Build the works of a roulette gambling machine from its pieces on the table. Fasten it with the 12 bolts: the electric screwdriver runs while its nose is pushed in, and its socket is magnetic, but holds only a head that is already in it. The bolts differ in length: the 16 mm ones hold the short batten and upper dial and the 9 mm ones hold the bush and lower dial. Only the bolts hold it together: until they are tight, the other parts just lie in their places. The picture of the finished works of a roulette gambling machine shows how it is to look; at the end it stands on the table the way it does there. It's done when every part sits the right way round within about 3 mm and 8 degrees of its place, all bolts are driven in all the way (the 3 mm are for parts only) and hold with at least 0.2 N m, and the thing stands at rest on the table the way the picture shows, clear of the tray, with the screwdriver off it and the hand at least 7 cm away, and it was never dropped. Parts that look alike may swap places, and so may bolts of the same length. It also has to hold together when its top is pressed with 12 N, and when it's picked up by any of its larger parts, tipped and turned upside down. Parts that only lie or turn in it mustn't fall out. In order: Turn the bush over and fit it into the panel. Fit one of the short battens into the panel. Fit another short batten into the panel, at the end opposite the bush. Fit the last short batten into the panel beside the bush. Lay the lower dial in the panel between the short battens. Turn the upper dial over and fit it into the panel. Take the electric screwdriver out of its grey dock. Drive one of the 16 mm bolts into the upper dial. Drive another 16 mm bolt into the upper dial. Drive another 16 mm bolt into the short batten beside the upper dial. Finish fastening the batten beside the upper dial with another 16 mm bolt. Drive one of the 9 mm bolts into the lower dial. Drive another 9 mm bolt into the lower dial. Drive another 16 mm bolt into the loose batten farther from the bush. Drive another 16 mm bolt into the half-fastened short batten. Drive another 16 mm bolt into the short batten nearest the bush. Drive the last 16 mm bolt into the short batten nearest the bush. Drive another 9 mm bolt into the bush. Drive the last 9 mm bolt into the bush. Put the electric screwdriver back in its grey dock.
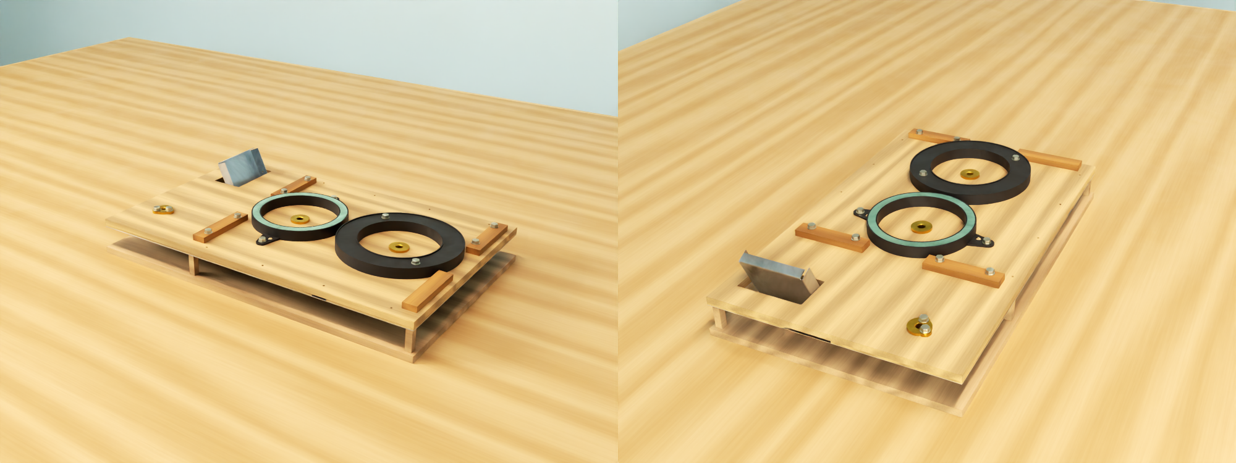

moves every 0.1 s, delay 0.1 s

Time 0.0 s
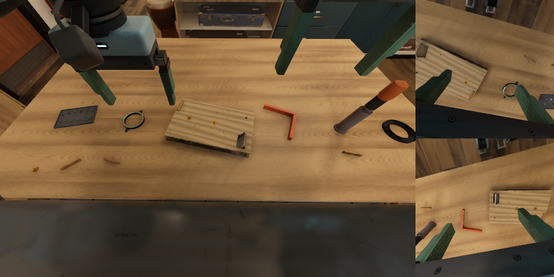C559 R540536297500600500400500501110e606517281 L465555301500600500400500501110e391514283

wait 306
L497501500500501500500
L492504499500502500500
L483508497500504500460
L473513496500507500460
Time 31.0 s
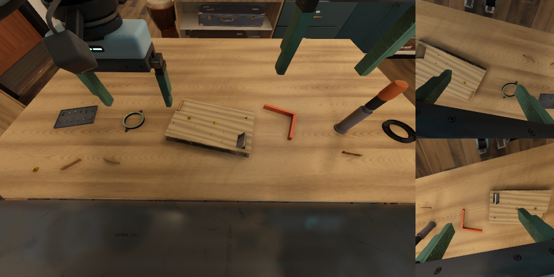C559 R540536297500600500400500501110e606517281 L461557301500600500400500504102e388516281

L464517495500510500460
L457519495500511500460
L455519495500512500460
L454520495500512500465e466517465
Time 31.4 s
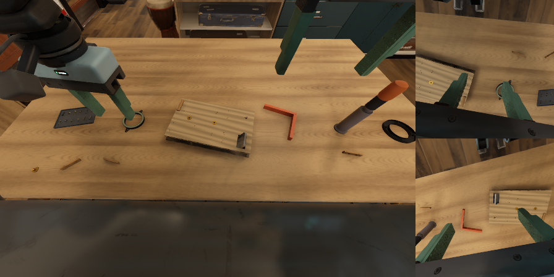C559 R540536297500600500400500501110e606517281 L444565298501600500402501520044e373525270

L454521494500512501500
L454522492500512501500
L453523492500513500500
L453522493500513500500
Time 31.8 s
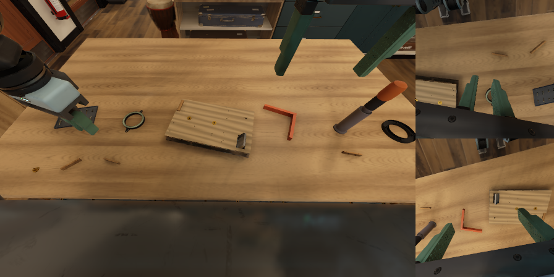C559 R540536298500600500400500501110e607517282 L423575295501600500408501539024e360533252

L453521494500512501500
L455520494500512501500
L455521494500512500500
L454522493500512500500
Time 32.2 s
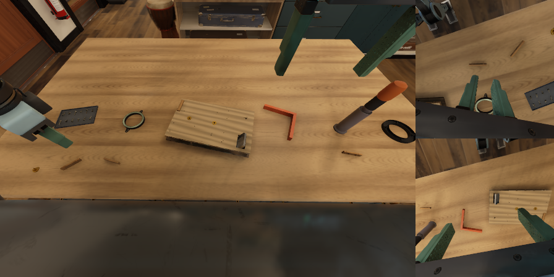C559 R540536298500600500400500501110e607517282 L403585293501600500416500555024e353538234

L453523493500513501500
L453523493500513501500
L454523494500512500500e498506470
L455524494500512500500
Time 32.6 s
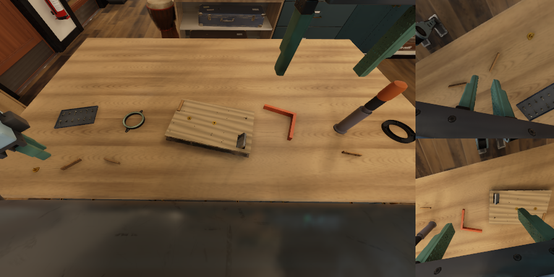C559 R540536298500600500400500501110e606517282 L382595289500600500428500570024e351541219

L454524495500513501500
L454523495500513501500
L456522494500512500500e501503486
Re501499500 L462519494501510500500
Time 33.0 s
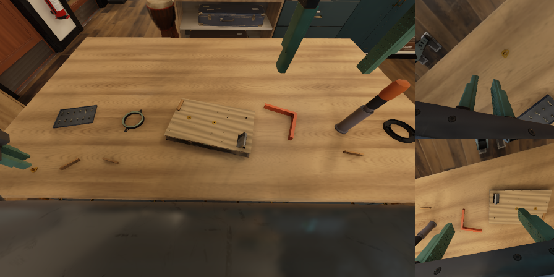C559 R540535297500600500400500501110e606517281 L362604286500600499443501582024e352540211

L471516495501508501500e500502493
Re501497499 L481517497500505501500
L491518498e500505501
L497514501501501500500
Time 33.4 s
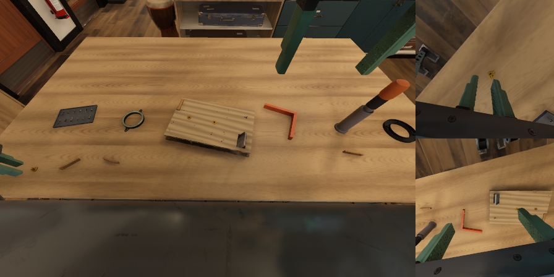C559 R540535297500600500400500501110e606516281 L353612285500600500449500586024e352540210

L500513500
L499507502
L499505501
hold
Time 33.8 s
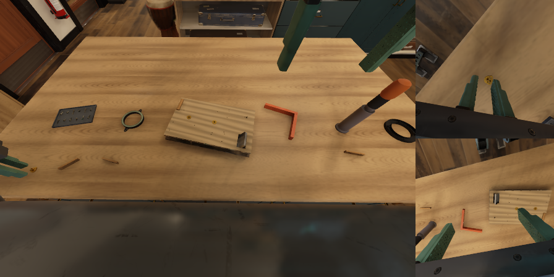C559 R542534298500600500400500501110e609516282 L355615285500600500450500586024e355540210

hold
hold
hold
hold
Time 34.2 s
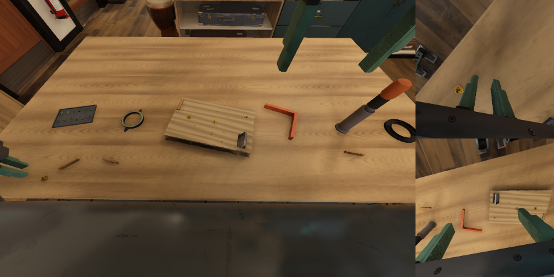C559 R542534298500600500400500501110e609516282 L355615285500600500450500586024e355540210

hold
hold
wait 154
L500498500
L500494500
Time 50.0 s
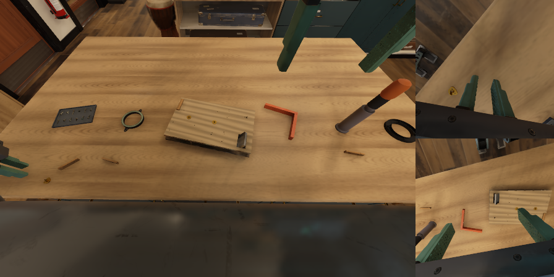C559 R542534298500600500400500501110e609516282 L355615284500600500449500586024e355540210

L501488500500499500500
L502483500500497500500
L507483497500492500500
L514485494500486500500
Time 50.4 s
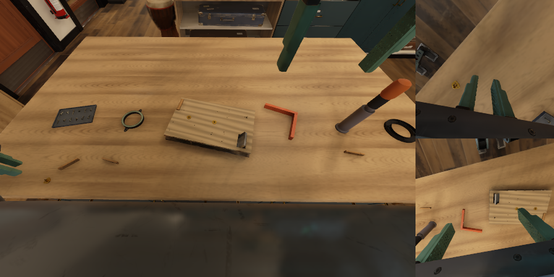C559 R542534298500600500400500501110e609516282 L357608284500600500444500583024e355540208

L521491490500478500500
L526497487499472500500
L526503486499472500500
L523506487500475500500e501502491
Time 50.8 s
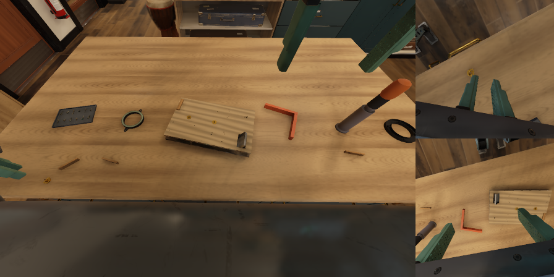C559 R542534298500600500400500501110e609516282 L367606279499600500418499557024e356539204

L517509490500481499500
L511512494500488499500
L505515497
L503515499500499500500
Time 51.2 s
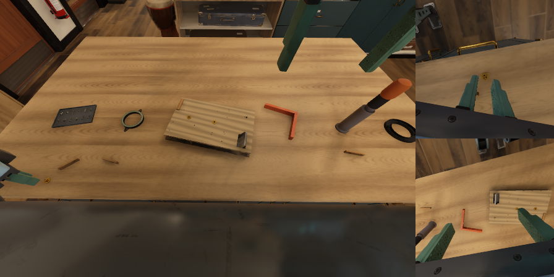C559 R542534298500600500400500501110e609516282 L372611276500600500408500539024e356539203

L501512500
L500507500500500500500
L500503500
L500501500
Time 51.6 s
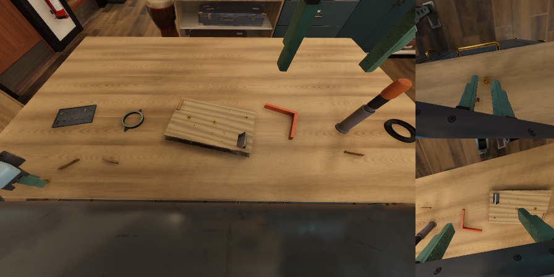C559 R542534297500600500400500501110e609516282 L373615276500600500408500539024e356539204

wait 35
L500501501
L500503503
L499505504
L499506505
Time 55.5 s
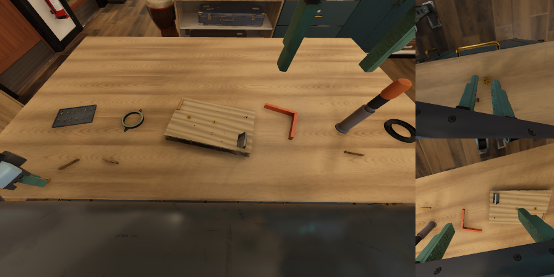C559 R542534298500600500400500501110e609516282 L372616277500600500408500539024e355539205

L499506504500501500500
L499505503
L499504501
L500503500
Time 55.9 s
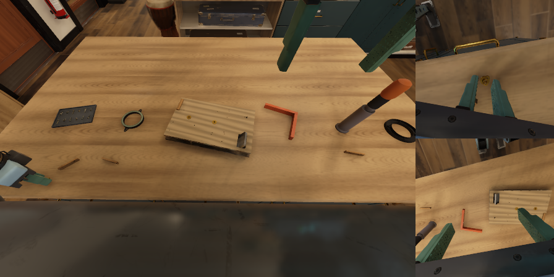C559 R542534297500600500400500501110e609516282 L372618278500600500408500540024e355540207

hold
hold
L500500500500500500476
hold
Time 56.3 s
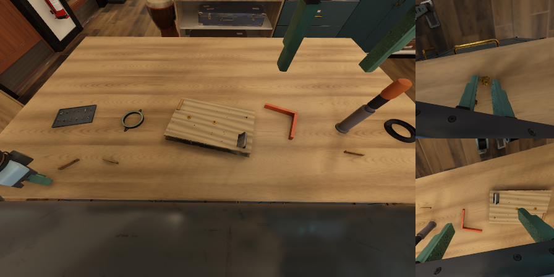C559 R542534298500600500400500501110e609516282 L372619278500600500408500540024e355540207

hold
hold
hold
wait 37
R499502500500501502500e504497496 L500497500
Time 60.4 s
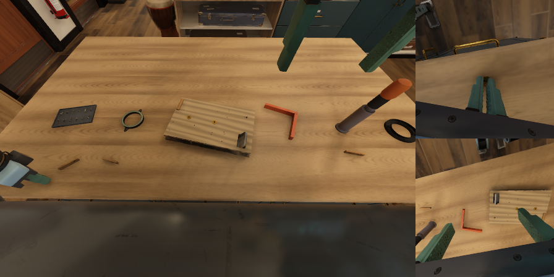C559 R542534298500600500400500501110e609516282 L372619278500600500408500540007e355540207

R498505501500501504460 L500493499
R497507501500502506460e510499492 L501486500
R494508502500503509460e513498490 L503481501500501499500
R492510503499504512460 L511478503500505496500e500501497
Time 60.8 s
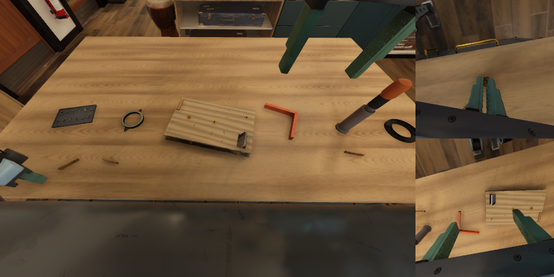C559 R541537298490600500401490504079e613515279 L373613278500600500409500540007e355539206

R490514504499504514460e515514493 L520477506501510493500
R490517505498505516468 L532480508501515489500
R489517506498506519500 L543484511502520486500e499503513
R489520506498506520500 L549489513504523484500
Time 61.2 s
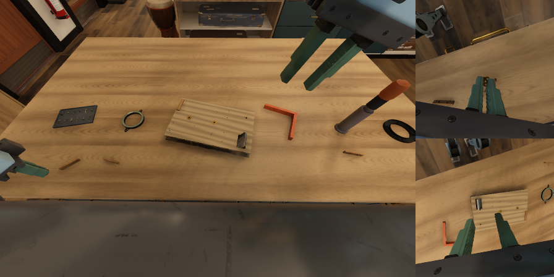C559 R533545300467594499406467513033e617525275 L383606282516599500421512560007e352540210

R487519505498506521500 L552489514506524482500
R486518505497507522500 L553489514508524481500
R487518505496506521500 L552490513509523482500
R487517505496505521500 L552489513510522482500
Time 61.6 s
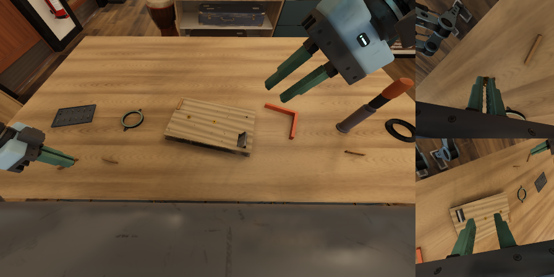C559 R530551302439579499423440522033e628537270 L409599288541591501452521585007e355540218

R487518505495505522500 L553488512512522482500
R489518506495505522500 L552488511514520482500
R490518507495505521500 L552488510515520481500e503500523
R490518506494504521500 L551486510516519481500
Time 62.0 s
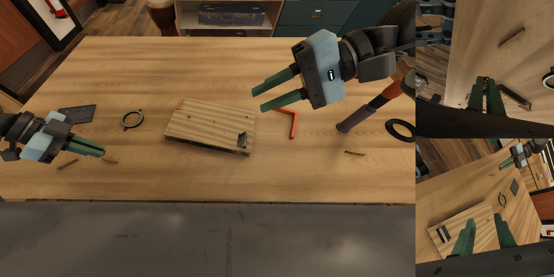C559 R525559305416555500448421533033e633549263 L432594293565576500488510599007e356541229

R490519506494503521500 L551485510518517482500
R489520506494503521500 L551485510519516482500e506504527
R489517506494502520500 L550485510520515482500
R488515504495501518500 L549485512521513482500
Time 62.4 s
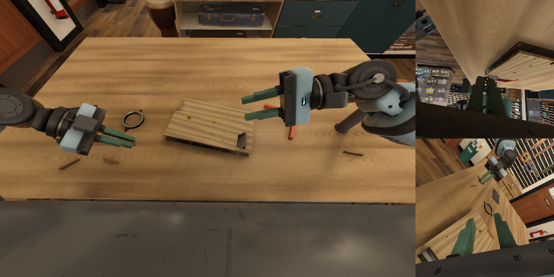C559 R518569307404526500476413543033e629564258 L452588298583556500513481597007e355544242

R488513504495501516500 L550485513522512481500
R488511503496502513500 L549485513523510481500e515517532
R488508503497501510500 L549486512523508481500
R487505502497500508500 L550486512524507482500e522539528
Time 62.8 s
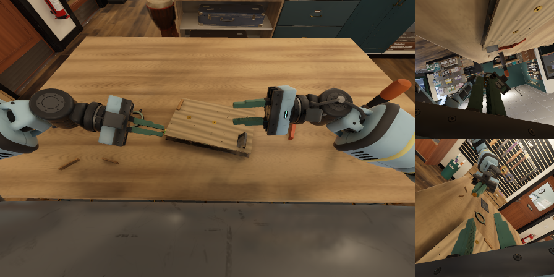C559 R515573309400506500494413548033e627577258 L477581303595531500517446582007e365552255

R486504502498500506500 L549486512524505482500e528552523
R486503501 L544486511523503483500e531554517
R488501501500500501500 L538488510520502485500
R490500500 L529492507515501489500e527537508
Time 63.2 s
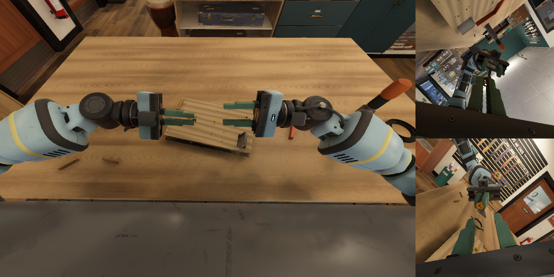C559 R509574310400501500499413550033e623581260 L496575308600507500506418557007e378573264

R492500501 L519495505509500493500
R493500500 L509497502504500496500
R495500500
R497500500
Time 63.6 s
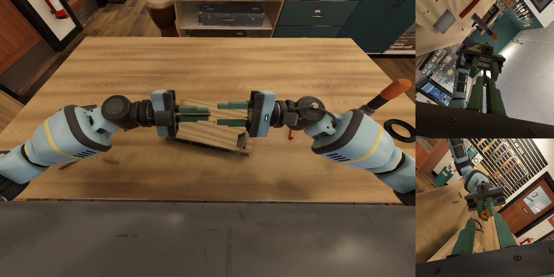C559 R506574310400501500499413550033e621582261 L501574309600500500500414550007e383580266

R499500500 L500501500
hold
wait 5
R499500500
R498499499
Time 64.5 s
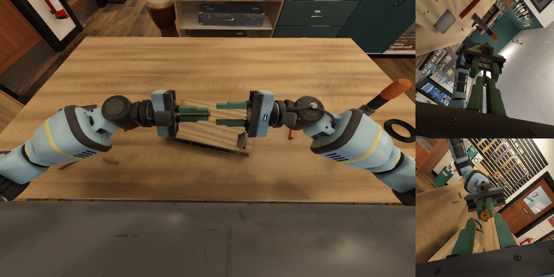C559 R506574310400501500499413550033e621582262 L501574309600500500500414550007e383580266

R495499498
R493499498499500501500
R493499499
R494499499
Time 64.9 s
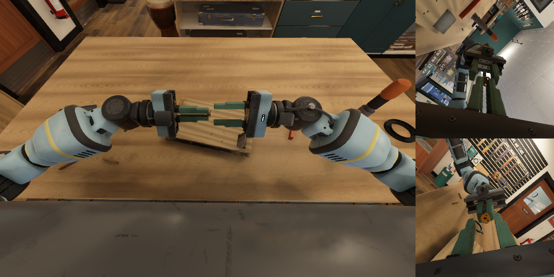C559 R504574309400500500500414551033e619582263 L501574309600500500500414550007e383580266

R495499499
hold
R499500500
R499499500500500500468
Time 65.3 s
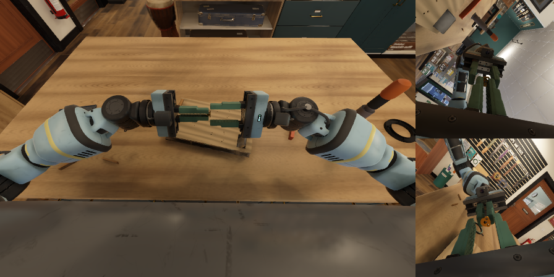C559 R502574309400500500500414551033e619582263 L501574309600500500500414550007e383580266

hold
R500500500
hold
hold
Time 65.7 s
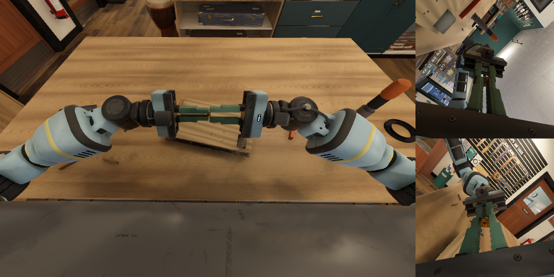C559 R502573309400500500500414551016e619582264 L501574309600500500500414550007e383580266

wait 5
L500499500500500500517
hold
hold
hold
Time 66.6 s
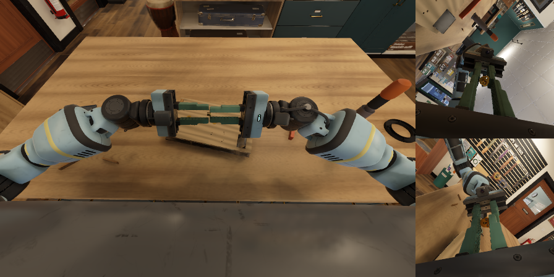C559 R502574309400500500500414551016e619582264 L501574309600500500500414550024e383580266

L498501500
L495501500
L489501501
L482502501
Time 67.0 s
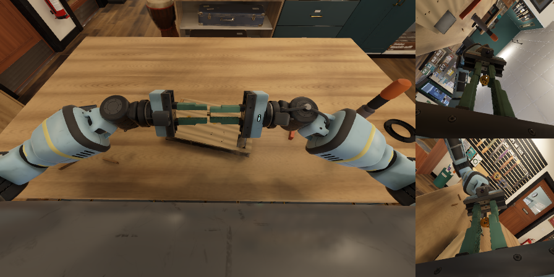C559 R502574309400500500500414551016e619582264 L499574309600500500500414550024e382580264

R502500500 L475502502501499501500e489504483
R505500501 L469502501501499502500
R510502502499501497500e509491498 L464502500500498506500
R516505504497501493500 L461503499500496513500
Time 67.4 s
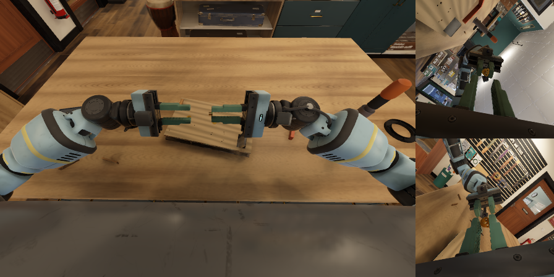C559 R504574309400502500499414551016e621580263 L485575310600505502503413550024e375578256

R520509508494501487500 L459505498500494520500
R521515513490501479500 L456507498500491527500
R520518518487503473500 L453507497500490531500
R520520520486505469500 L451505496500489532500
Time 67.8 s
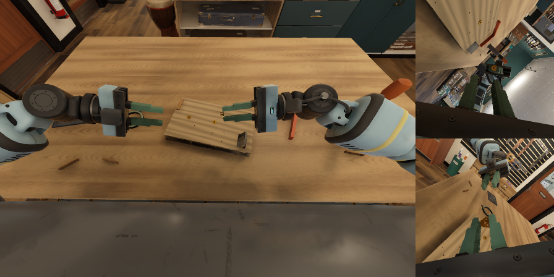C559 R513579315405530500477426563016e626565267 L466577308590542514529420552024e362558247

R522521521486507467500e495452522 L449504495500489533500
R523520521486509466500 L448504495501489533500
R523520521488511466500 L449504496501489532500
R523520521489512465500 L454502496500490529500
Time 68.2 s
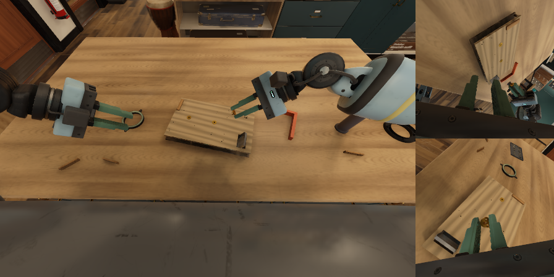C559 R521590325436577501456462582016e618547275 L438579306551581529556443560024e354546239

R524519522491514466500 L463500497500492523500
R525517521493515466500 L475501498500494515500
R524517519494514468500e467476523 L486501498500497509500
R520516516496513472500 L494501499e500498501
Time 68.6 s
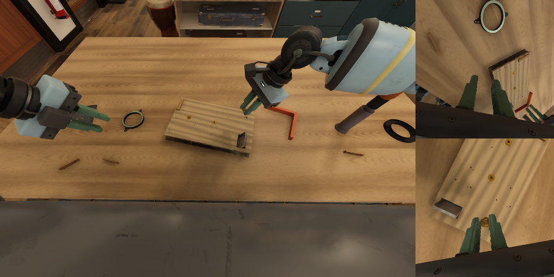C559 R534597334475597501462489592016e609536287 L431580305532589532561455565024e357544237

R515517512498510478500 L499500500
R509517508499506486500
R505519504499503492500
R501517502
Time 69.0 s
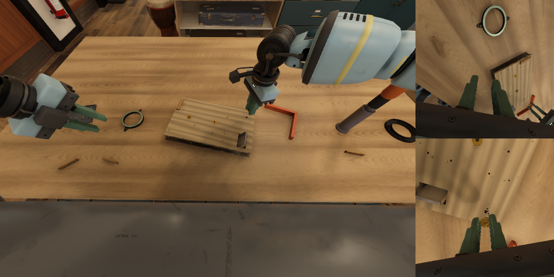C559 R539604338499600500471500596016e599534292 L431579305531589532562455565024e357543237

R500514500
R500509500500500500500
R500505500
R499503500
